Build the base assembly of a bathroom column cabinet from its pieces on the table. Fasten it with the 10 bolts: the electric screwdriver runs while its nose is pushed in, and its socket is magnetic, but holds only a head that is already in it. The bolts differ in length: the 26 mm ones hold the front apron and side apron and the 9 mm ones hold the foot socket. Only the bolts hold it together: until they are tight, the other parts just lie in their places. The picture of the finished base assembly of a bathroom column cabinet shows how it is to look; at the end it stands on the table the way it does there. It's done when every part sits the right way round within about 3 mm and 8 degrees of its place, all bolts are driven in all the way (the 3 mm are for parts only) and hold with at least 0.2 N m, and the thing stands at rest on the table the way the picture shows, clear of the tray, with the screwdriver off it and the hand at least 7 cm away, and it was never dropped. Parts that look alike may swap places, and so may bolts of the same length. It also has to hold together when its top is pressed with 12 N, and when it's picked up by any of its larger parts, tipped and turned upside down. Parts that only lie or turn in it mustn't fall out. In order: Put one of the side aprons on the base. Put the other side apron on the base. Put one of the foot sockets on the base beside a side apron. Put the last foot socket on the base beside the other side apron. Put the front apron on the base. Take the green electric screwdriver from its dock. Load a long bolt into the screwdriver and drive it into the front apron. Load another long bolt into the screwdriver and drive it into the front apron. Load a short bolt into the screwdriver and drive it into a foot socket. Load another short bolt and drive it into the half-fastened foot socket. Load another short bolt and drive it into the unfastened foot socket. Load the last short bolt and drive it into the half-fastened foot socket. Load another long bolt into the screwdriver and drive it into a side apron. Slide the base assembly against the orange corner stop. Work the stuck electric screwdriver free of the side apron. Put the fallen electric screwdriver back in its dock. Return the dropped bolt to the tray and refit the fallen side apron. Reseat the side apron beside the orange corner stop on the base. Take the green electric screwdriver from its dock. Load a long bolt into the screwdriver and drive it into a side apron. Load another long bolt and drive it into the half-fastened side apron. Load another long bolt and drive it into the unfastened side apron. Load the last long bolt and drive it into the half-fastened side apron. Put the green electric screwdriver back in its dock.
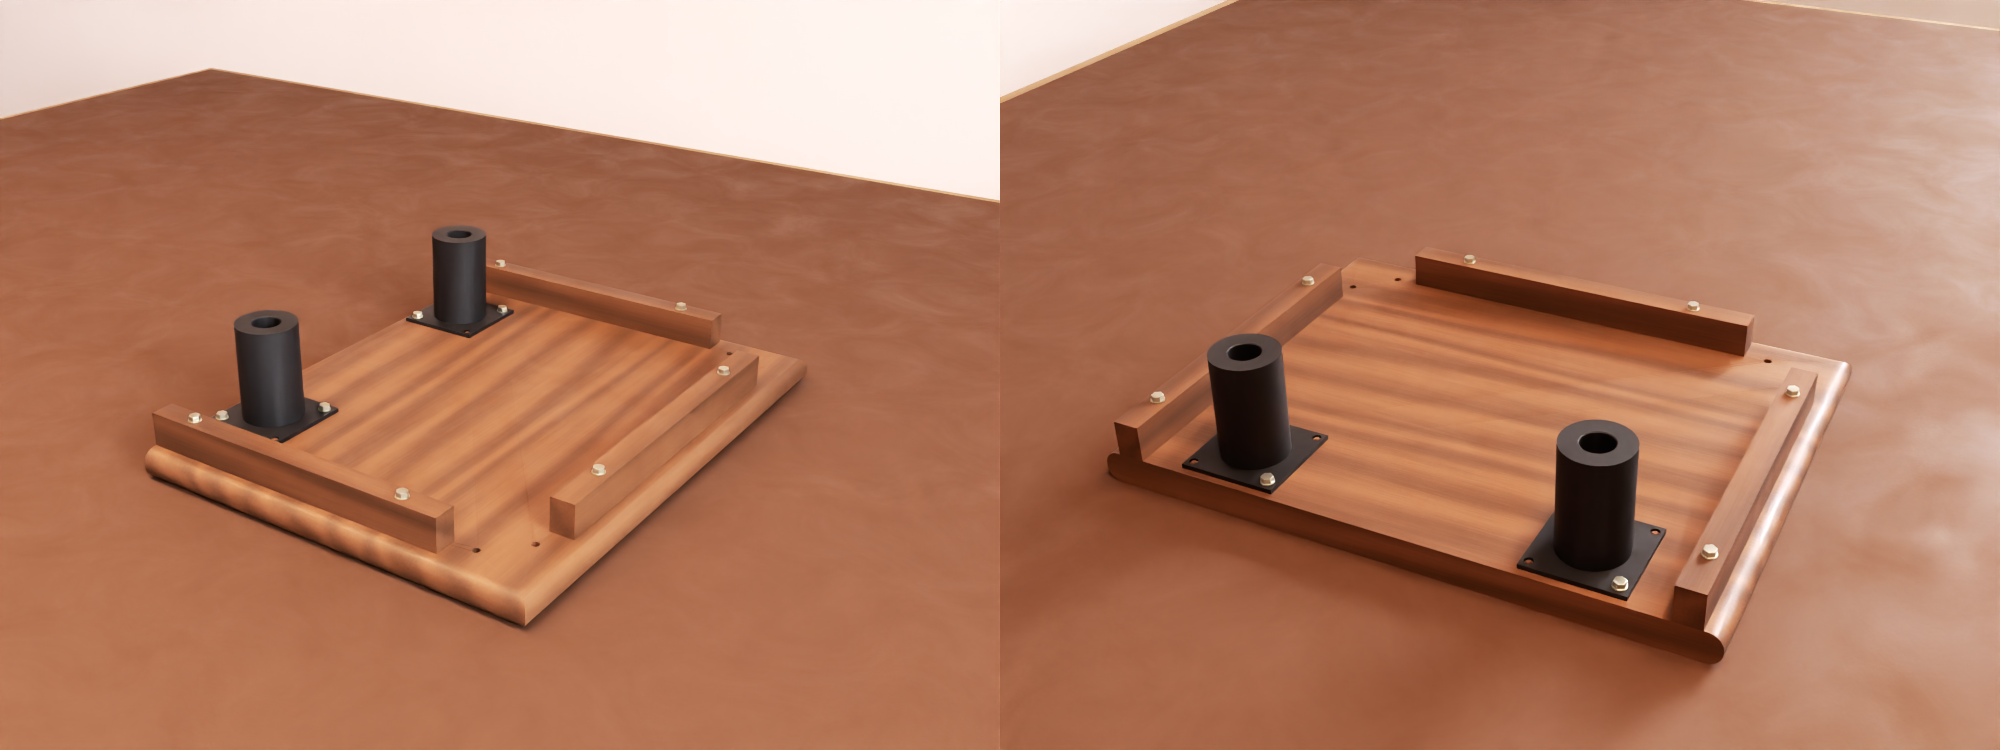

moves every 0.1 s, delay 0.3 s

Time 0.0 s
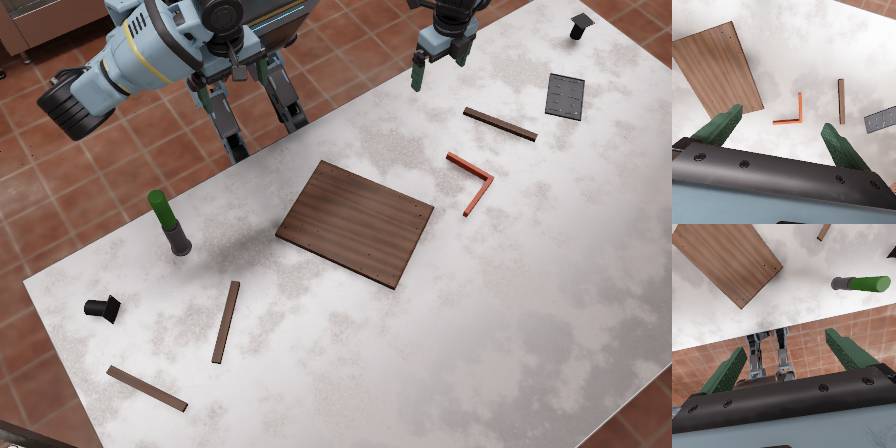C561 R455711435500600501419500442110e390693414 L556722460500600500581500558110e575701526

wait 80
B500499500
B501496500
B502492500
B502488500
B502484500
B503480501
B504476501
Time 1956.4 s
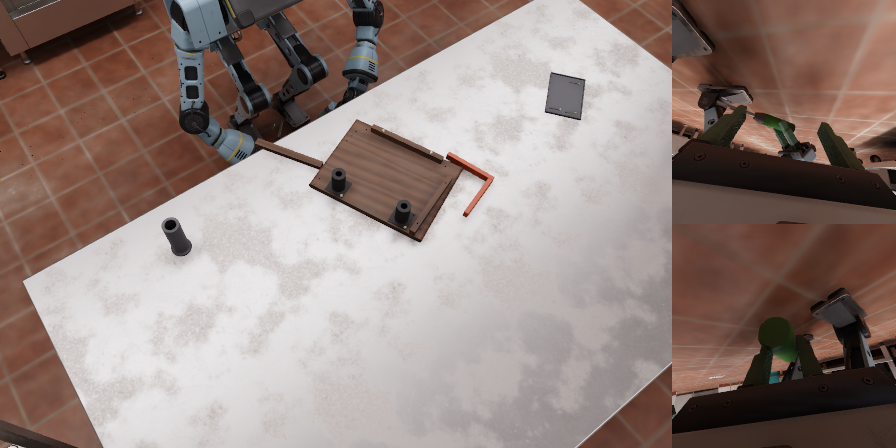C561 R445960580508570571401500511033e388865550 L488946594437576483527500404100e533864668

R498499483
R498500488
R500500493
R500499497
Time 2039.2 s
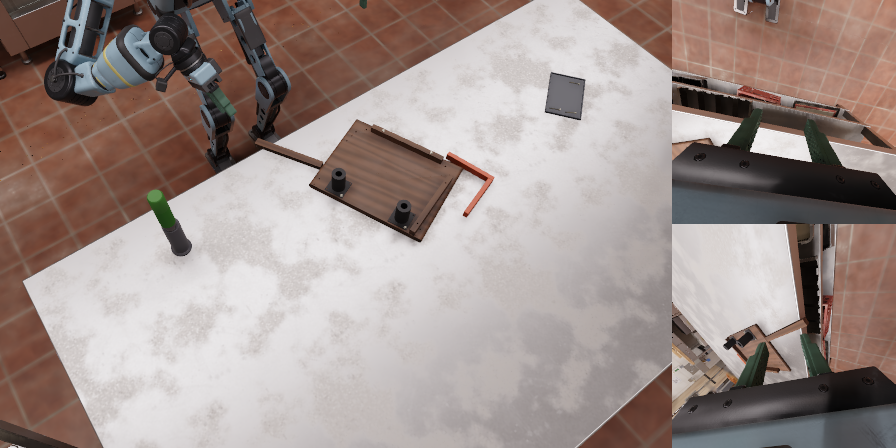C561 R440769473552580470461554575045e344766493 L528760562500600500581500559060e555726631

R507520505520524485500
R506519505519523485503
R505516504517521487500e507523534
R504512502513517490496
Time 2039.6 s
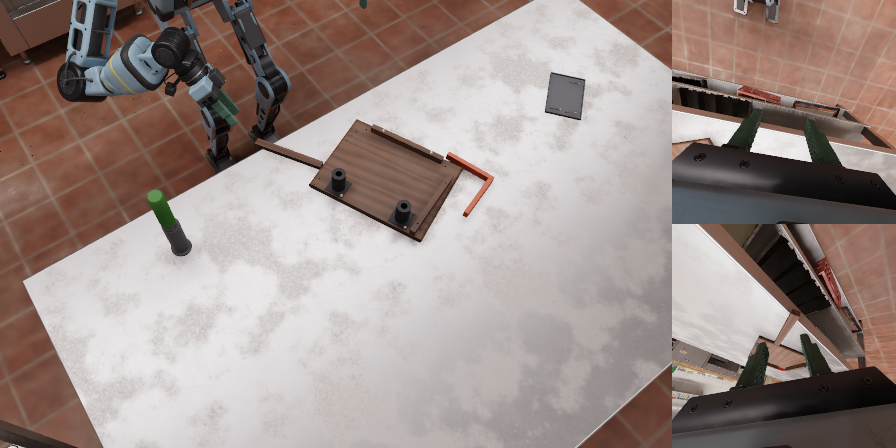C561 R443778475559576473505530595045e345777505 L528760562500600500581500559060e555726631

R503509501509512493500
R502505501505506496500
hold
R500500500500501500500
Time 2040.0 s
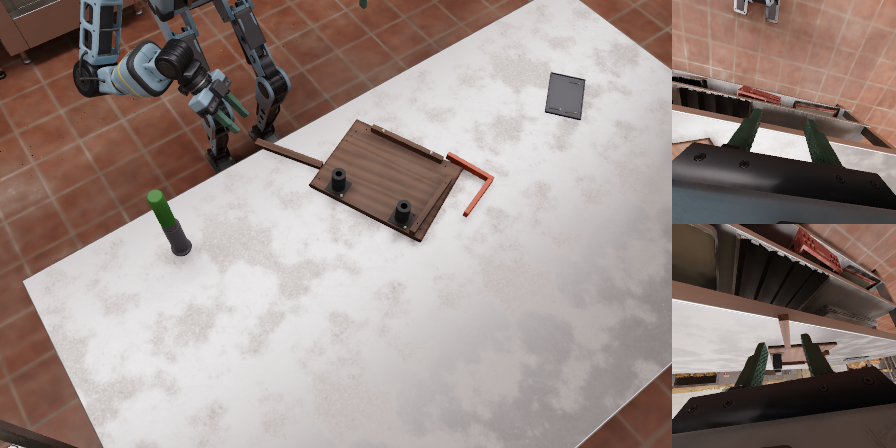C561 R445784477564572473536504593044e348785517 L528760562500600500581500559060e555726631

hold
hold
hold
hold
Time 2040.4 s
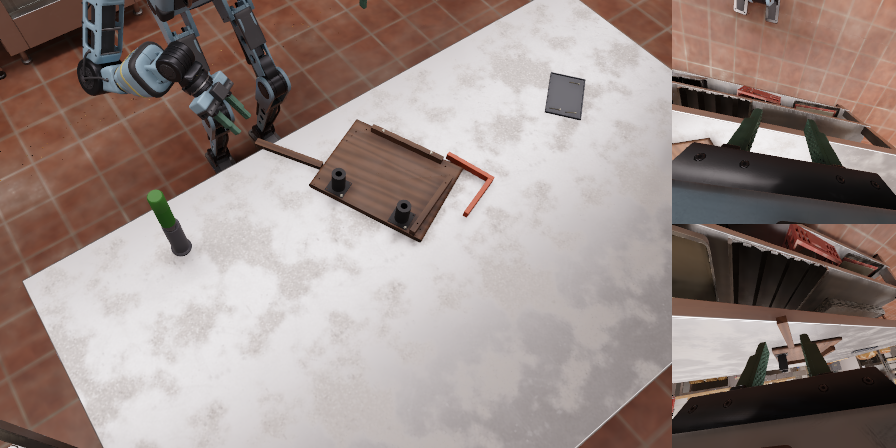C561 R445785477565571472540500592044e348785518 L528760562500600500581500559060e555726631

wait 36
R501502500500500500503
R504506499
R508510497500500500492
R511513495
R512514495500500500495
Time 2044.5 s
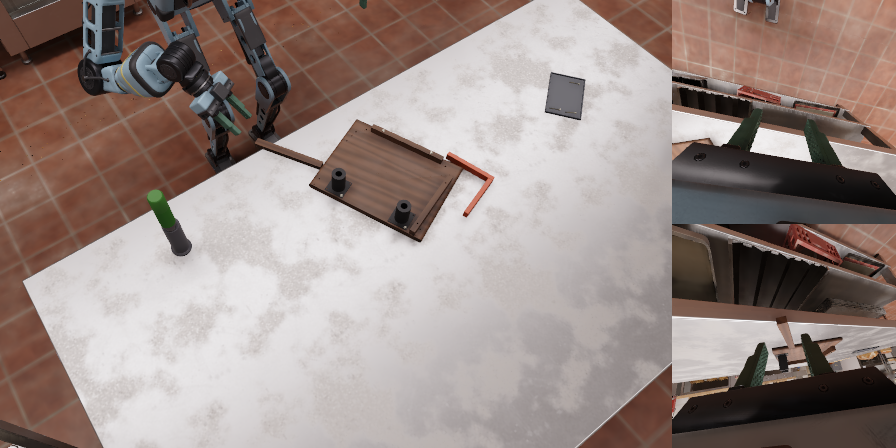C561 R446786477565571472539500592047e349785519 L528760562500600500581500559060e555726631

R512512495
R511511495
R509509496
R507507497
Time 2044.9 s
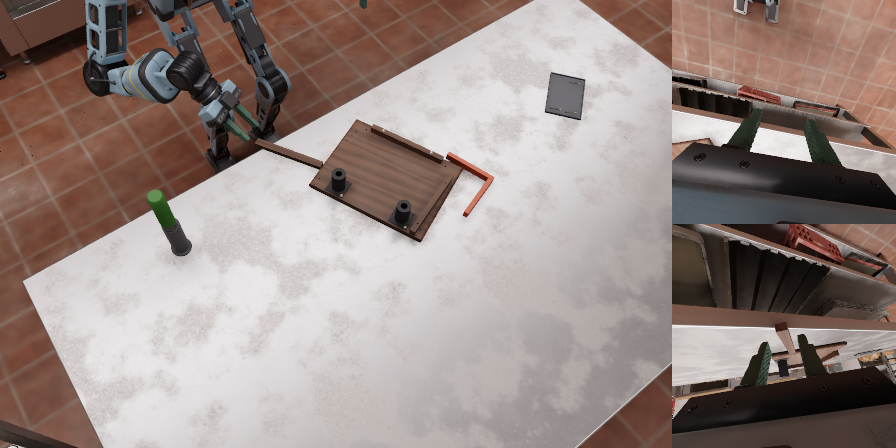C561 R451792475565571472540500592038e352787519 L528760562500600500581500559060e555726631

R507506497
R506507497
R505507498
R504505499
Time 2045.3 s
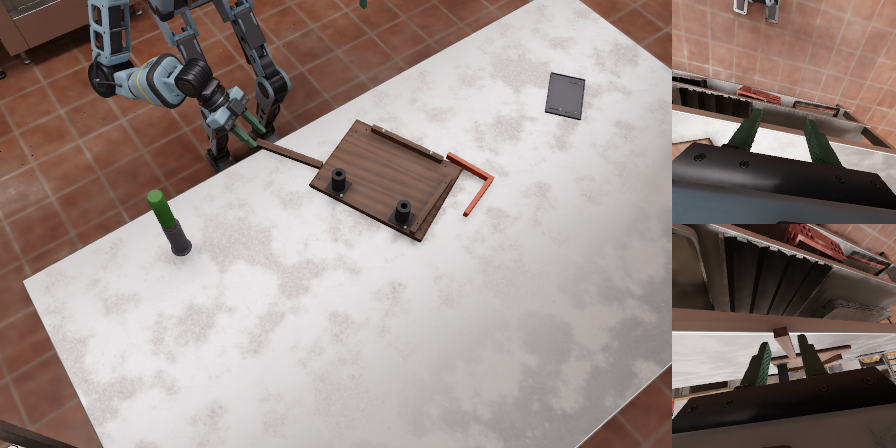C561 R455796473565571472540500592038e355787519 L528760562500600500581500559060e555726631

hold
hold
R500500500
hold
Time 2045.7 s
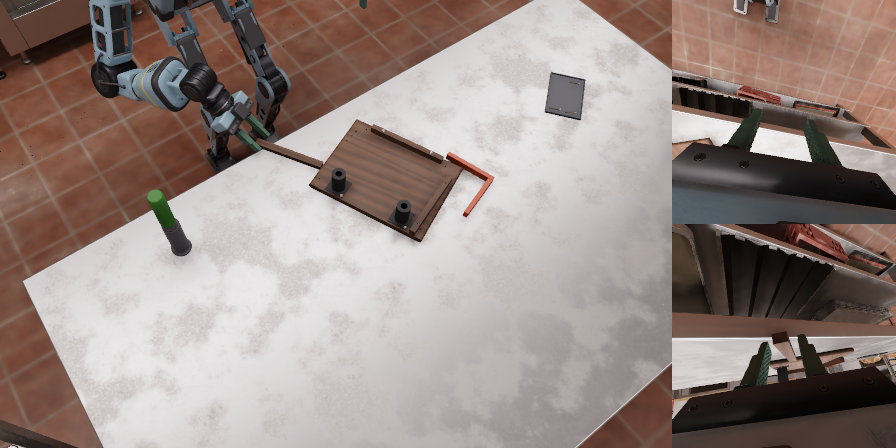C561 R456798472565571472540500592038e356788519 L528760562500600500581500559060e555726631

hold
R500500500500500500462
hold
hold
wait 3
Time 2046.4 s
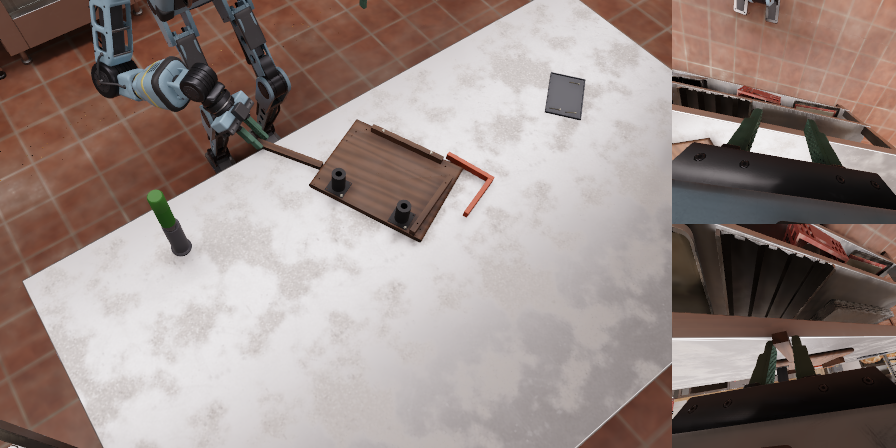C561 R456798472565571472540500592018e356788519 L528760562500600500581500559060e555726631

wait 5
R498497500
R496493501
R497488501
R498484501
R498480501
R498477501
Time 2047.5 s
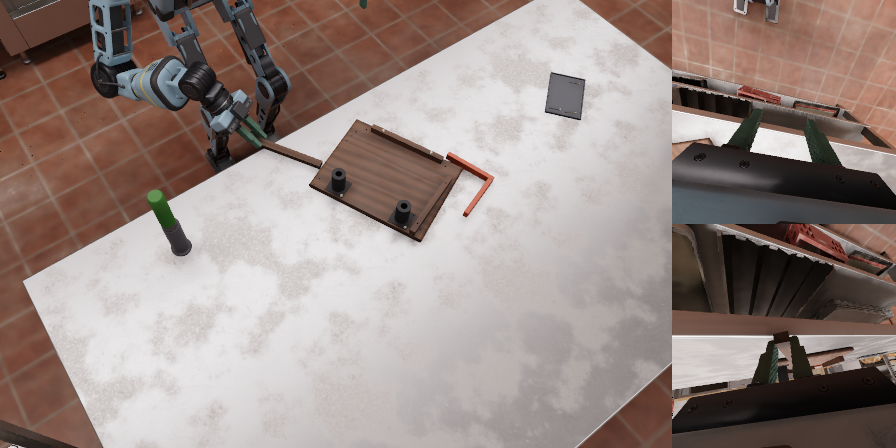C561 R455796473565571472540500592018e356787518 L528760562500600500581500559060e555726631

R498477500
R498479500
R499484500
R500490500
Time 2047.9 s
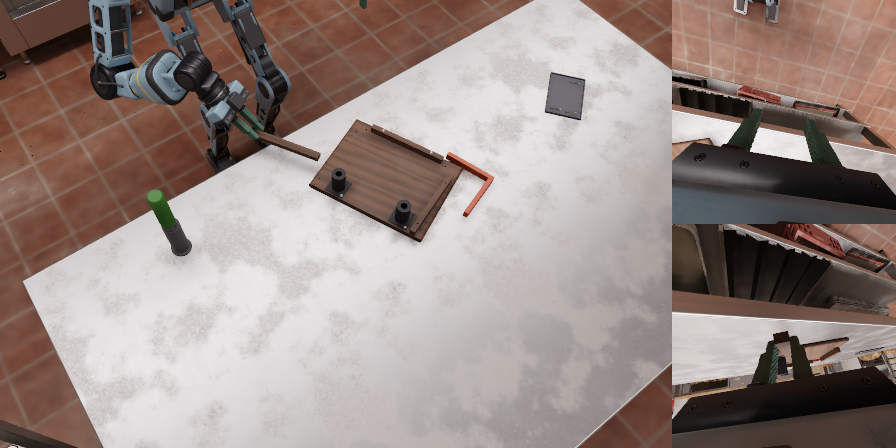C561 R454786473565571472540500592018e358786514 L528760562500600500581500559060e555726631

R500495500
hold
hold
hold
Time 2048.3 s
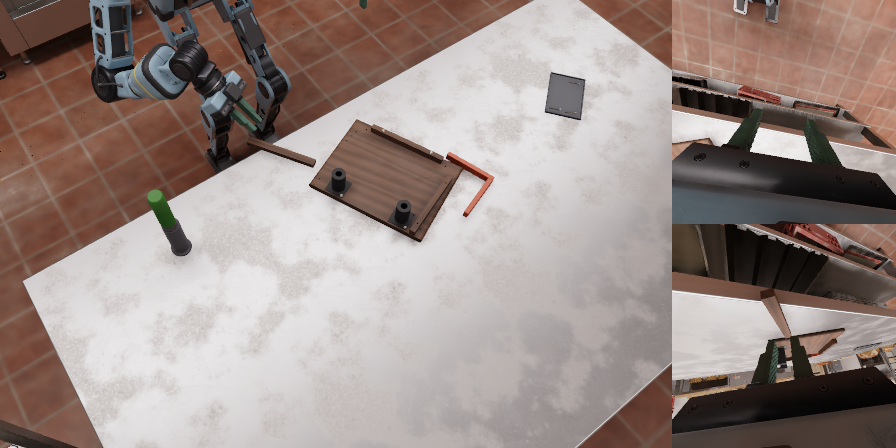C561 R454780473565571472539500592008e359785512 L528760562500600500581500559060e555726631

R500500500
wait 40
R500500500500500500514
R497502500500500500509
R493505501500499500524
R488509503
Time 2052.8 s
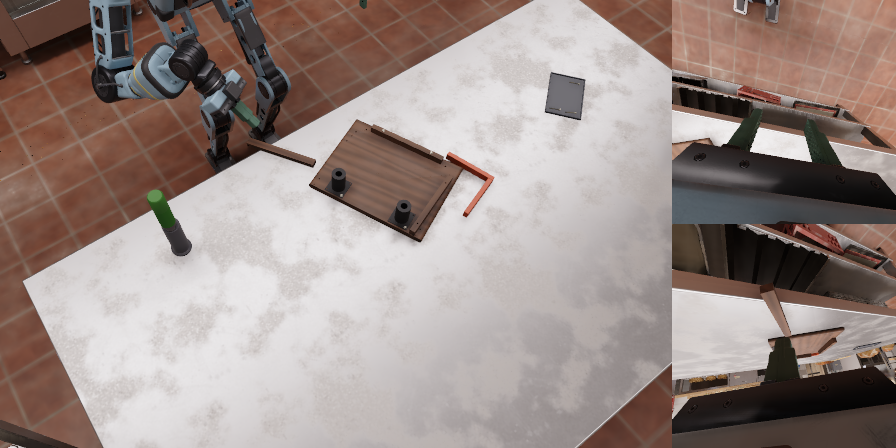C561 R454780473565571472539500592002e359785512 L528760562500600500581500559060e555726631

R483513504500499500528e480502513
R480515504501498500500
R480514504
R484511504500499500500
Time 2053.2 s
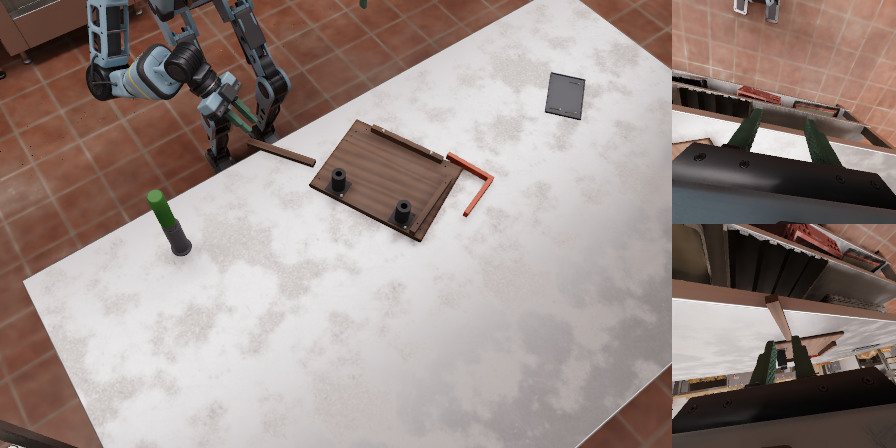C561 R449784474565571473538500592036e353785515 L528760562500600500581500559060e555726631

R490508503
R496505502
R499502501
hold
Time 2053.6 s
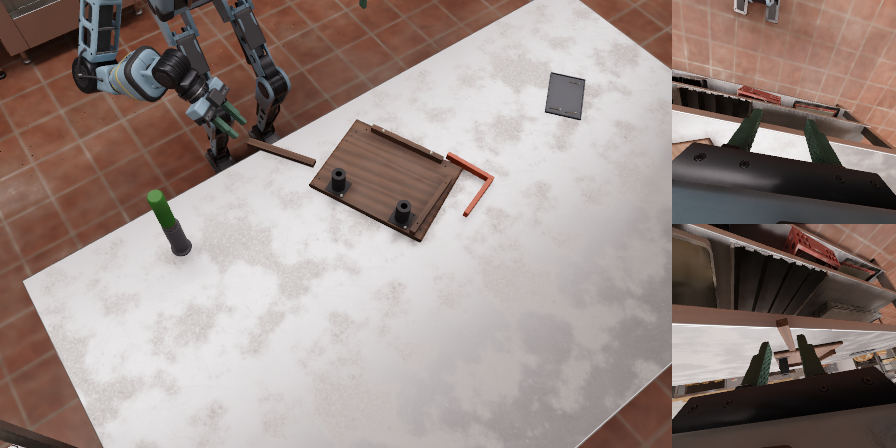C561 R442789476565571475537499593036e344784520 L528760562500600500581500559060e555726631

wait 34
R500500500500500500503
R503503499
R506506497500500500493
R510509496
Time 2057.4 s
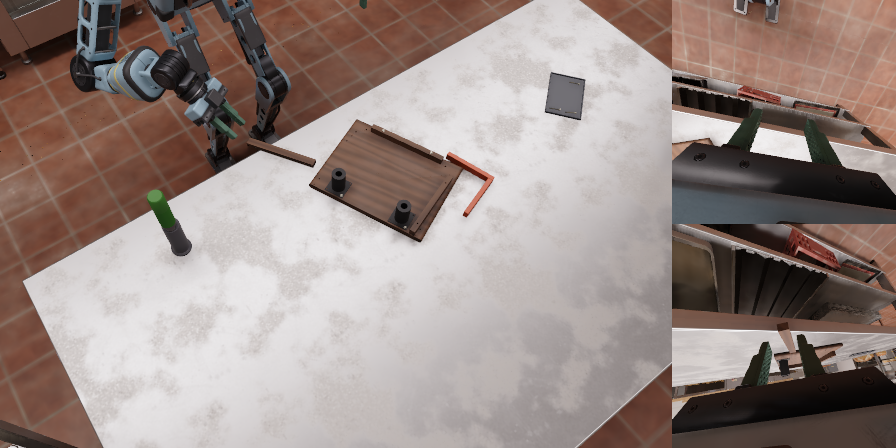C561 R442789476565571475537500593038e343784520 L528760562500600500581500559060e555726631

R512512496
R511511497
R508509496
R507508496
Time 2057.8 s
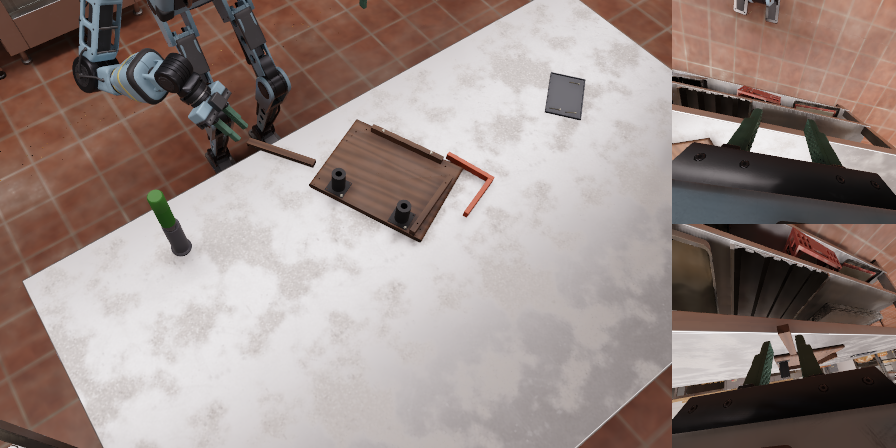C561 R445793475565571475537499593032e347786520 L528760562500600500581500559060e555726631

R506507497
R506506497
R506506497
R505506498
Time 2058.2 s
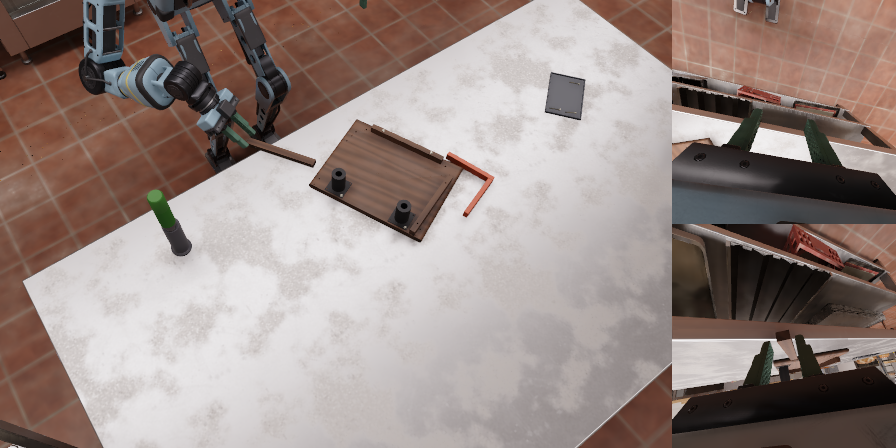C561 R449797473565571475537499593032e349786520 L528760562500600500581500559060e555726631

R503505499
R502503499
hold
hold
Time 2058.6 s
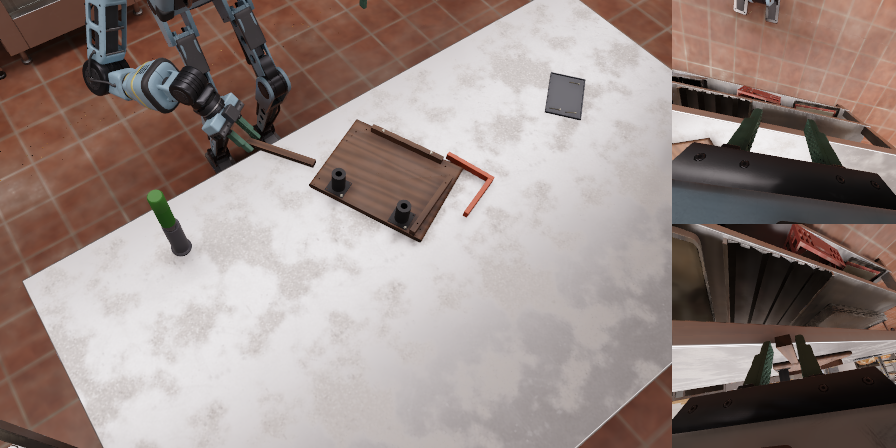C561 R451799472565571475537499593032e351787520 L528760562500600500581500559060e555726631

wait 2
R500500501500500499468
hold
R500500500500500500500
hold
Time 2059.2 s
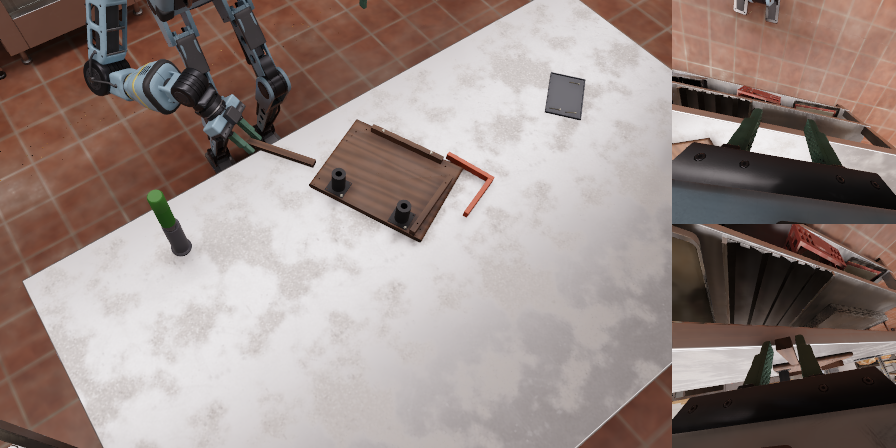C561 R451800472566571475537499593032e351787520 L528760562500600500581500559060e555726631

hold
hold
hold
hold
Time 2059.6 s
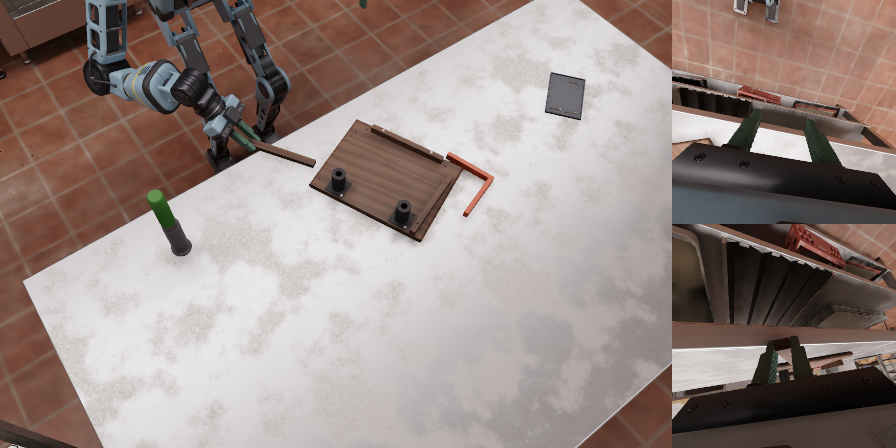C561 R451800472566571475537499593019e351787520 L528760562500600500581500559060e555726631

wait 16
R500499500
R500497500
R500495500
R500495501
R500495501
R500496500
hold
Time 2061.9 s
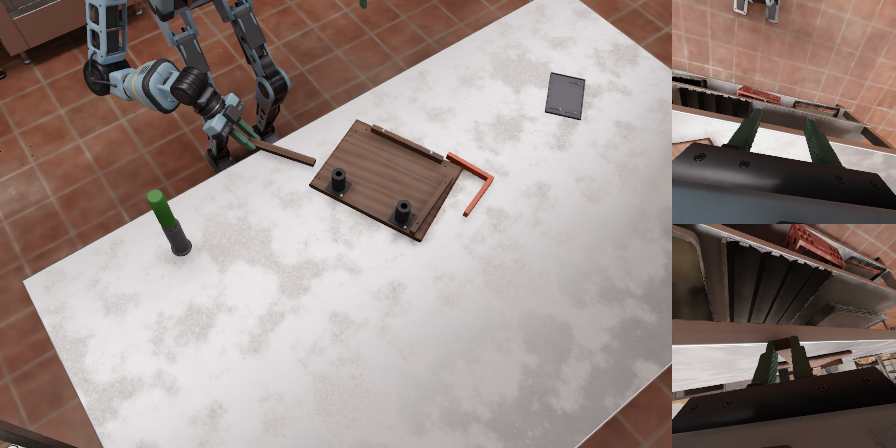C561 R451798472566571475537499593019e351787520 L528760562500600500581500559060e555726631

R500499500
hold
hold
hold
hold
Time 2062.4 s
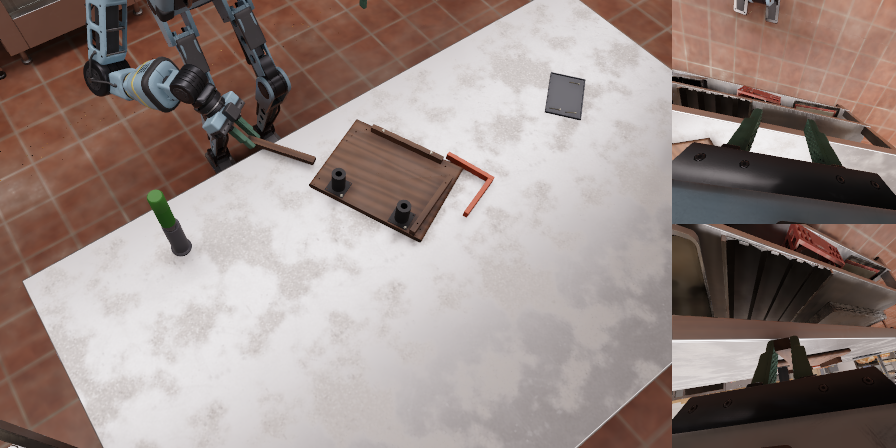C561 R451797472566571475537499593019e351787519 L528760562500600500581500559060e555726631

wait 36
R500498500
R501492500
R501486499
R501480499
R500477499
R500476499
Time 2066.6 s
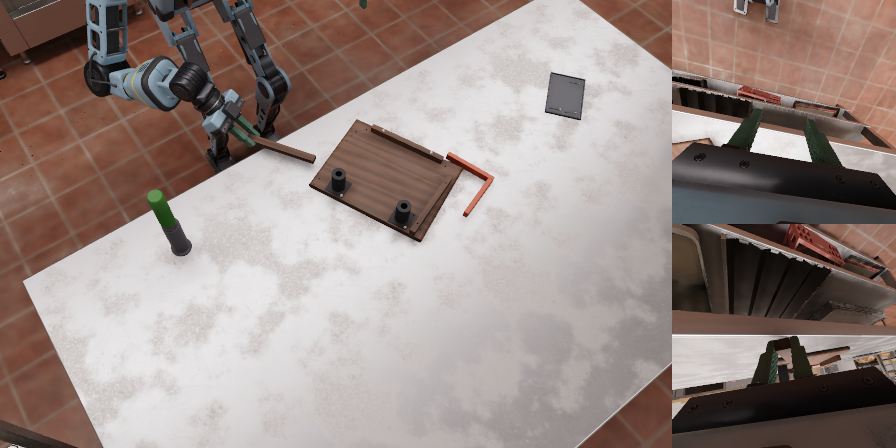C561 R452794472566571475537499593019e352786518 L528760562500600500581500559060e555726631

R499480499e508498492
R499486499
R500491500
hold
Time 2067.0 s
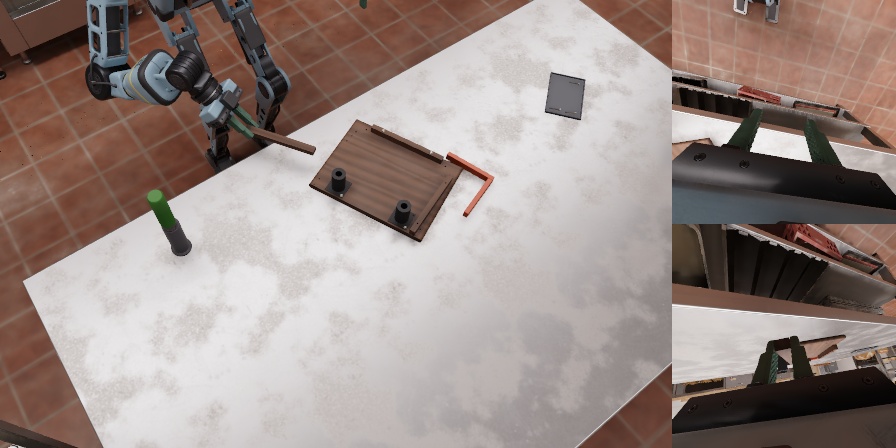C561 R452784472566571475537499593019e355785514 L528760562500600500581500559060e555726631

hold
hold
hold
hold
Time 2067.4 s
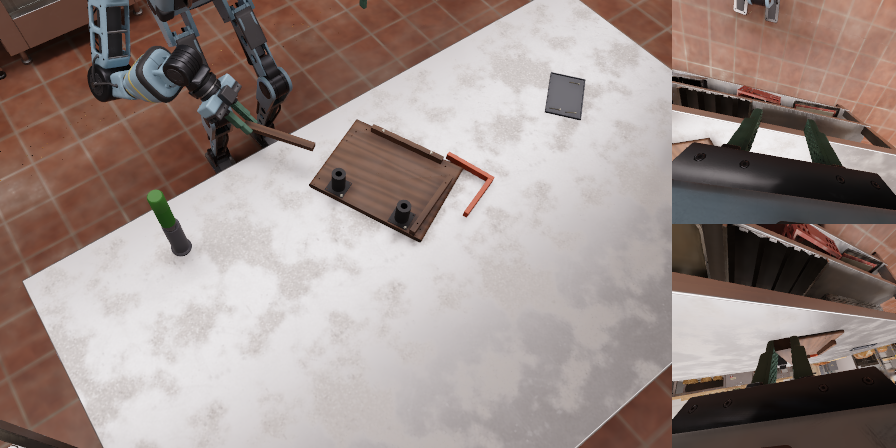C561 R452782472566571475537499593019e356785512 L528760562500600500581500559060e555726631

hold
B495500500
B483500500
B469499500
B456499500
B447499500
B443499500
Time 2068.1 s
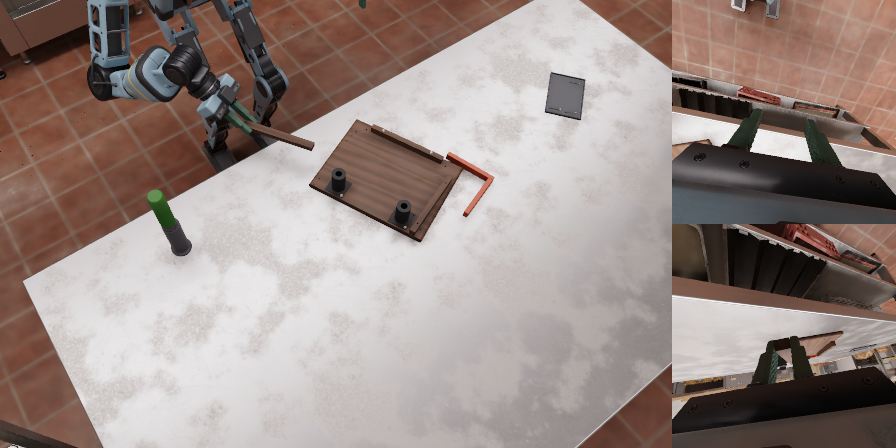C561 R449782475566571475536499593019e352785518 L526761565500600500581500559060e551726636

B443499500
B447499499
B455499499
B467499500
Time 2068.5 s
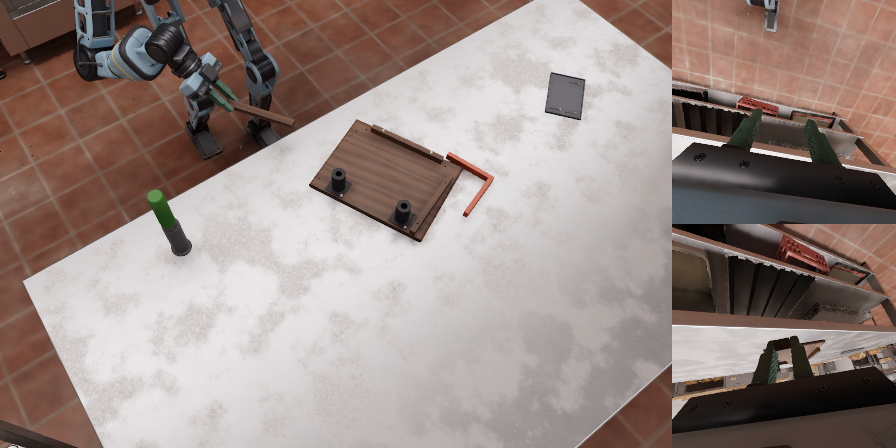C561 R435782494566571475536499593019e337785538 L511760585500600500581500559060e536726656

B481500500
hold
hold
hold
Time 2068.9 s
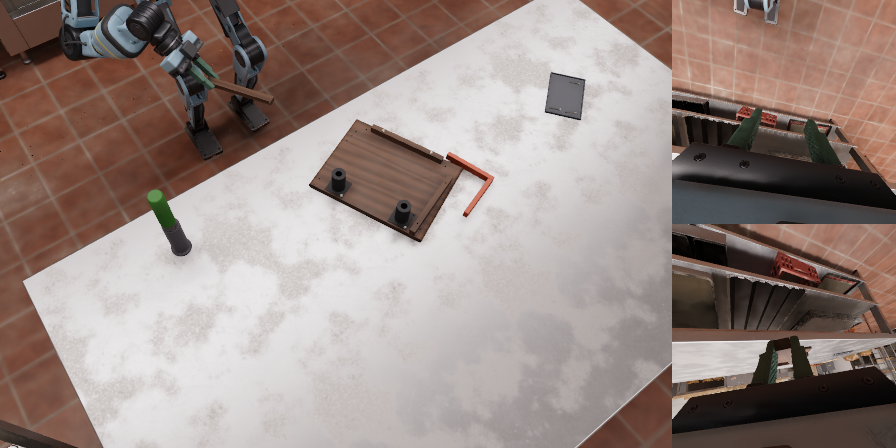C561 R423781509566571474537500593019e328785550 L499760600501600499581500559060e527726668

hold
hold
hold
hold
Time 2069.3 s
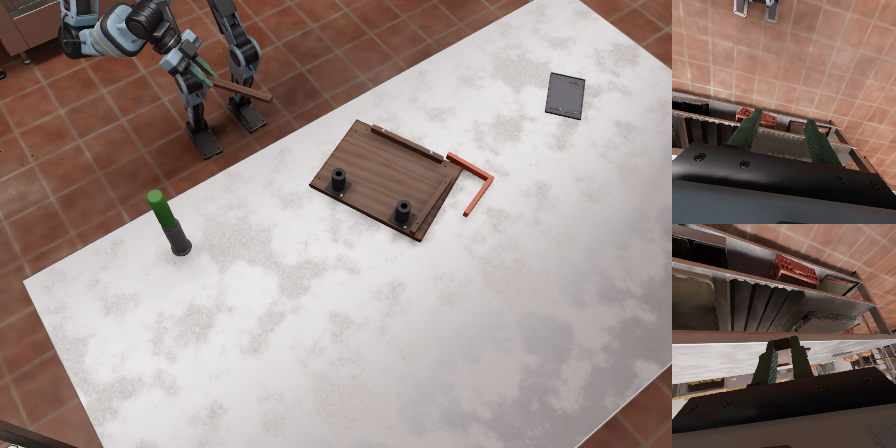C561 R424782509566571475537499593019e328785550 L500761599500600500581500559060e527726668

hold
hold
hold
hold
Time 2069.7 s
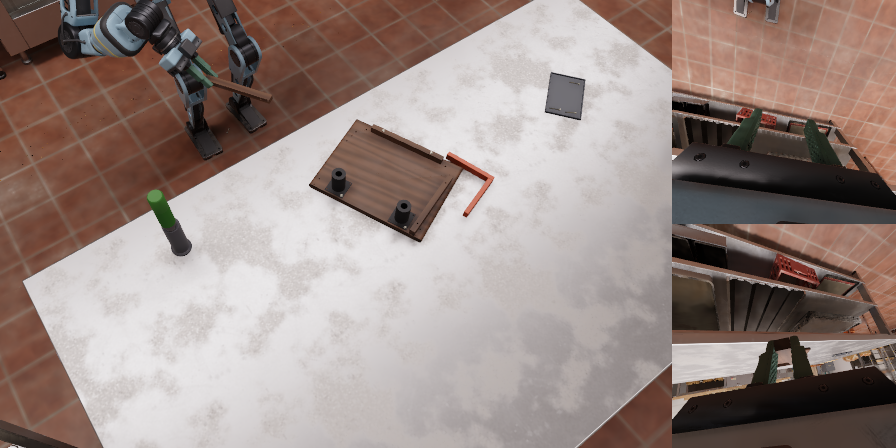C561 R423782509566571475537499593019e328785550 L500760599500600500581500559060e527726668

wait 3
R499500500500499500500 L500501500
R494502501500497500500 L500506500
R487504502500495501500 L500513500
R478505504500491501500 L499522500
R470506506500487502500 L499530499
R465507506500484503500 L499536500
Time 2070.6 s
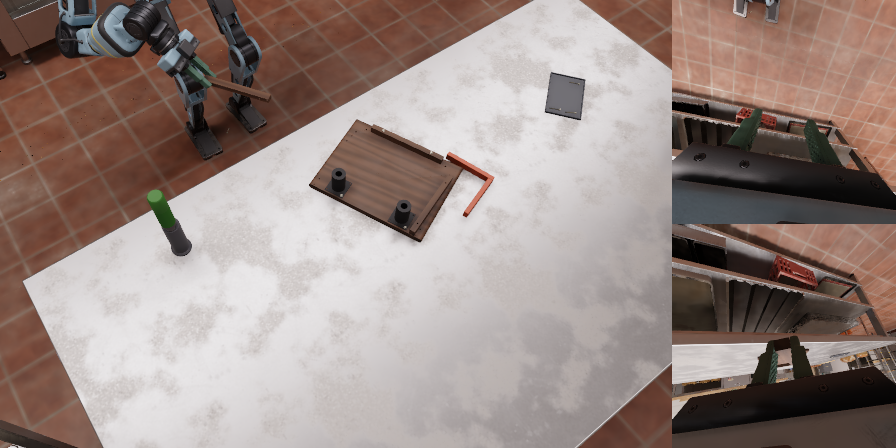C561 R420783510566571477533500594019e324784550 L500763599500600500581500559060e527727669

R465506505501484503500 L499536501
R465507506501484502500 L499530501
R464508507500484502500e468483506 L500522500
R464510506500484503500 L500513499
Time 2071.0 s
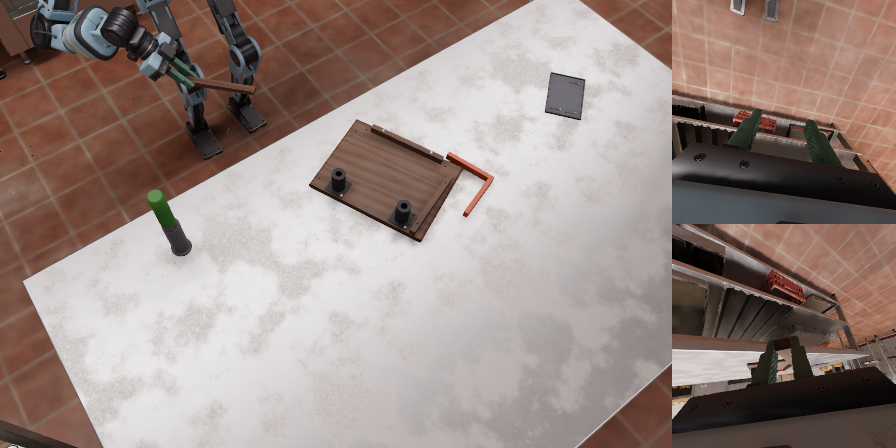C561 R406785512567574492511500599019e307777550 L499778599500600500581500559060e526733671

R465511505500485503500 L500507499
R465512506500486502500
R464512508500486502500
R463514507500486503500e482488511
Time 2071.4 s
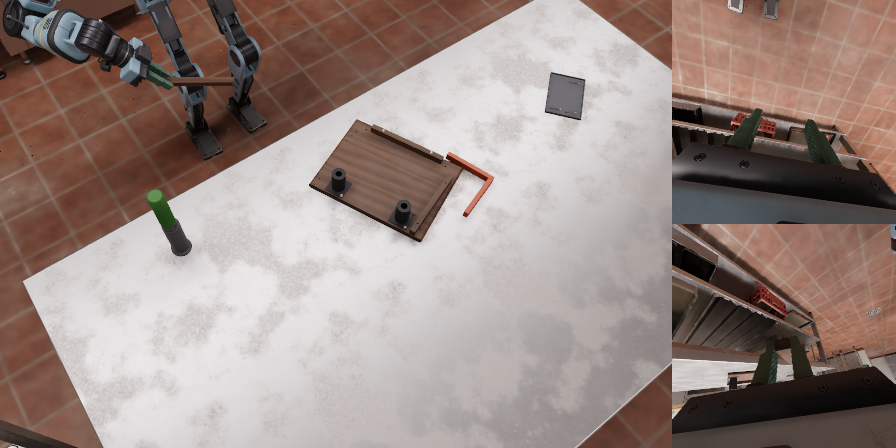C561 R390789515565576508487500599019e294769553 L499785599500600500581500559060e525735672

R463516507499487503500
R464517508499487503500 L500501500
R464517509499487503500
R464517508499488503500
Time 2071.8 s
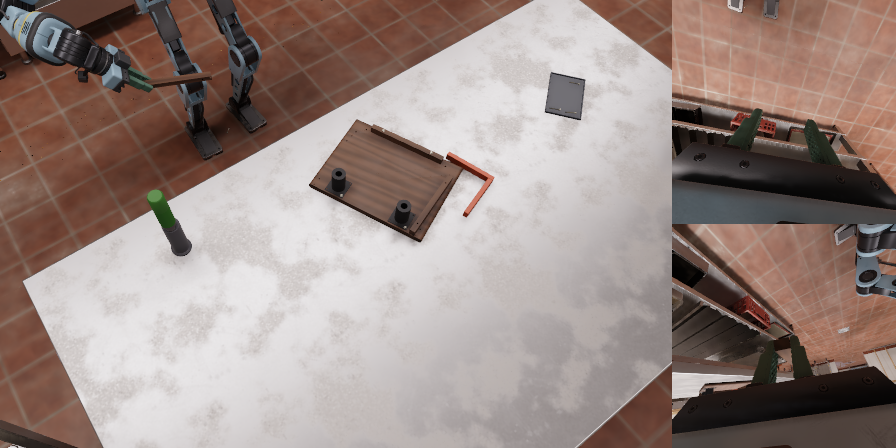C561 R374795518559578521467500594019e285764558 L499785599500600500581500559060e525735672

R466517507499489503500
R471513505500490502500
R477509503500492501500
R485507502500494501500
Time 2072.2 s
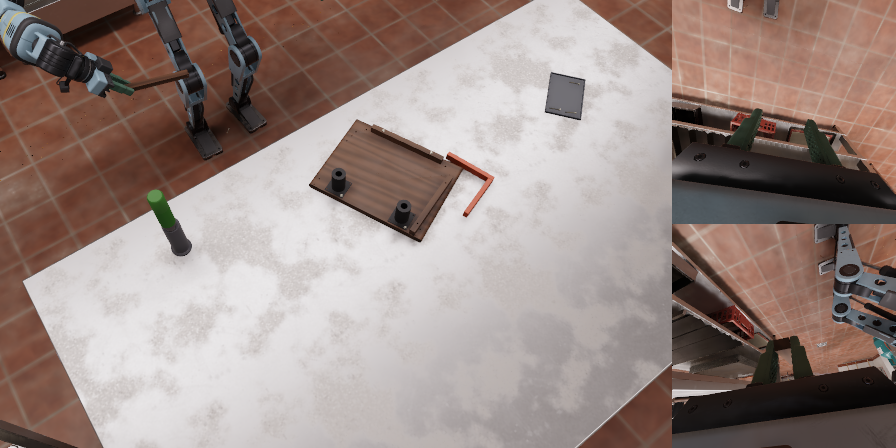C561 R358803521552580529450500587019e279759563 L499785599500600500581500559060e525735672

R492505502500497501500
R497502501500499501500
hold
R500500500
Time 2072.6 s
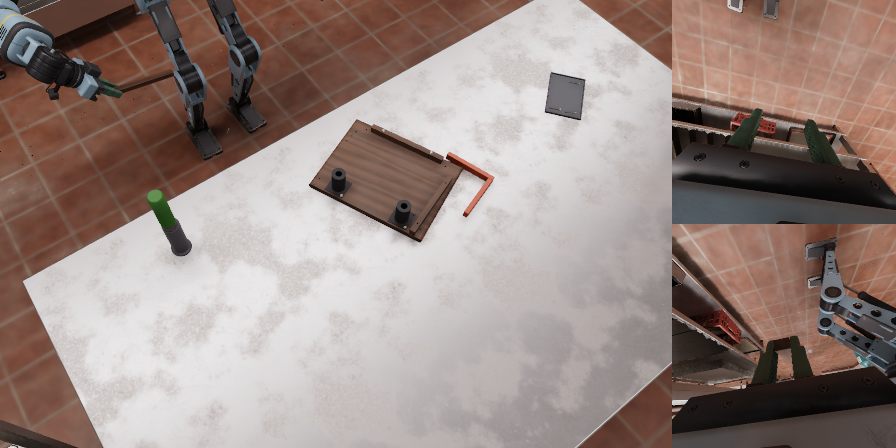C561 R351806522548581534442500582019e277757564 L499785599500600500581500559060e525735672

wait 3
R499503501 L499503499
R499508501e498503500 L499508499501500500500e500510497
R499512501 L500513500e500517498
R500515501e496509497 L500516500e501521499
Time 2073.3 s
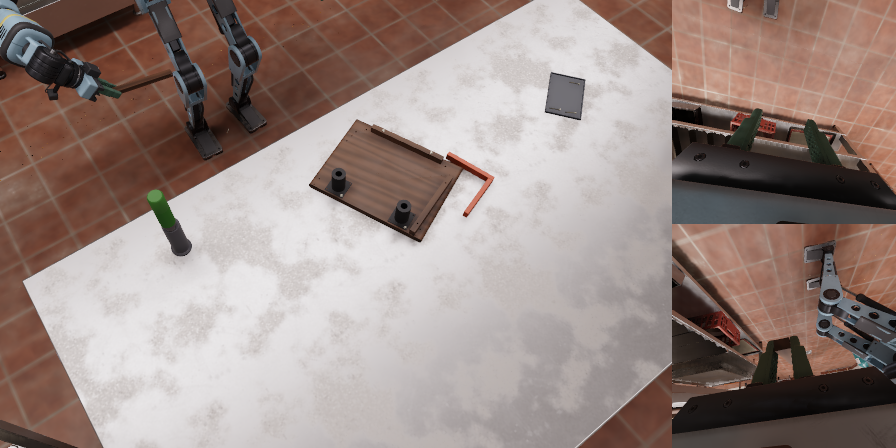C561 R350806522547581534442500582019e277757564 L499785599500600500581500559060e525735671

R500518500e496510496 L500518500e501522500
R500521500e498514496 L500521500e501525500
R500524500500500500500e499518497 L500524500e500528500
R500527500e499521497 L499528500e501531499
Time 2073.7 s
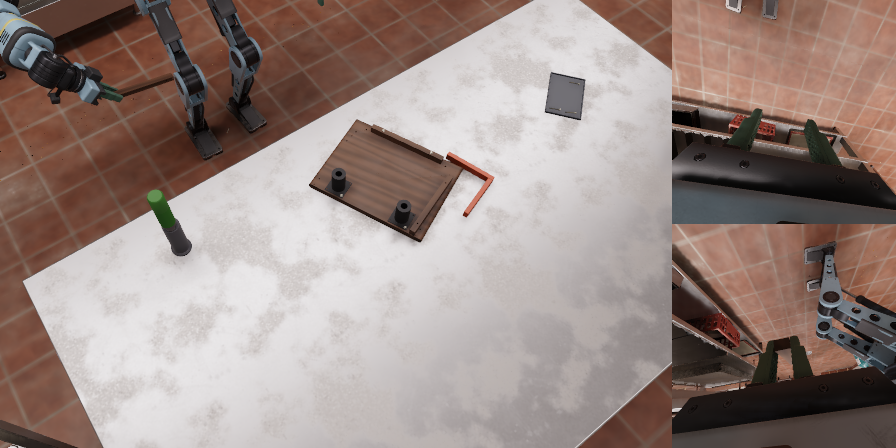C561 R350813523547581534442499582019e275761563 L499792599500600501581499559060e525744671

R500530499e498524497 L500531500e502533499
R500533499e498527496 L500532500e503536499
R500535500e497530496 L500534500e505539498
R500536500e495533496 L500537500e508541497
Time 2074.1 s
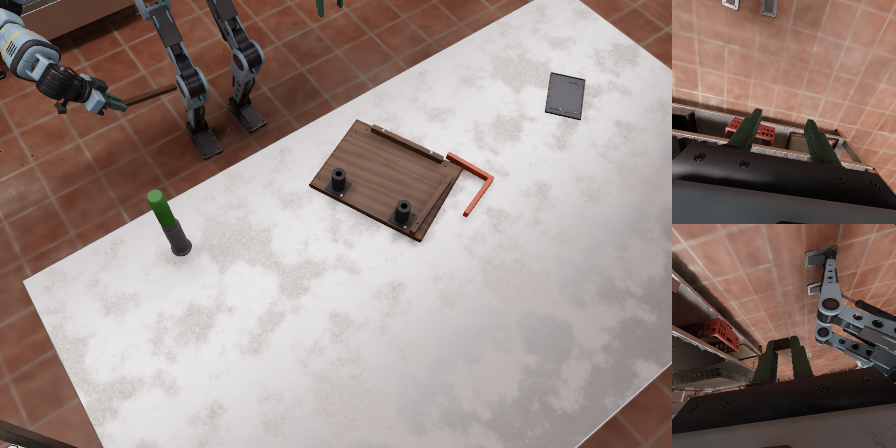C561 R350824523547581534442499582019e275769563 L499804599500600501581499559060e524757671

R500537500e494535495 L500538500e511542496
R500537500e492538494 L500537500e514545495
R500537500e490541493 L501537500e518548494
R500537500e488543493 L501537501e522550493
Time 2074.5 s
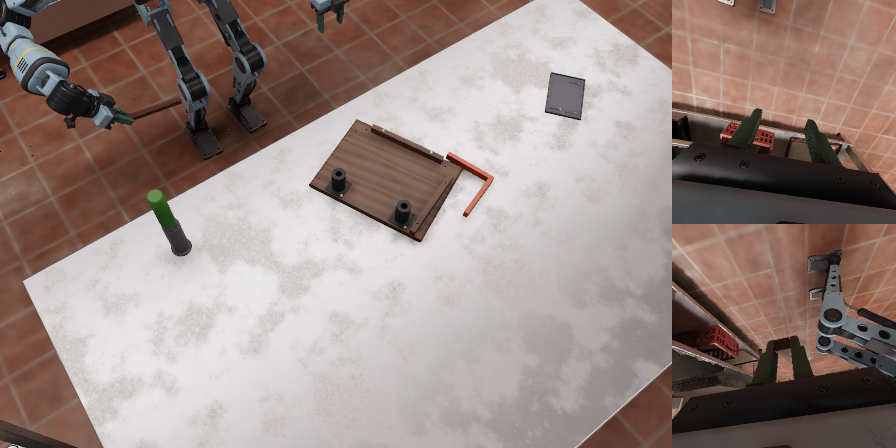C561 R350840522547581534442499581019e277781563 L499820599500600501581499559060e522773671

R500536500e486545492 L500537501e526552492
R500534500e484546492 L500534501e530554491
R500532500e483546491 L501532501e534555490
R500529500e481546491 L501530501e537555489
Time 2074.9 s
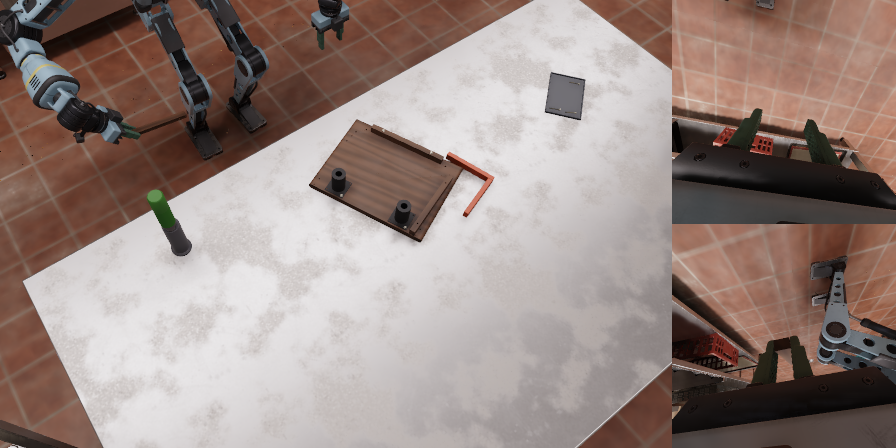C561 R350857522547581534442499581019e280793563 L499836599500600502581499559060e520788671

R500526500e480545491 L501526501e540554488
R500524500e479543492 L500523502e542552488
R500520500e478540492 L501520502e542550488
R500516500e478536492 L501516502e542547488
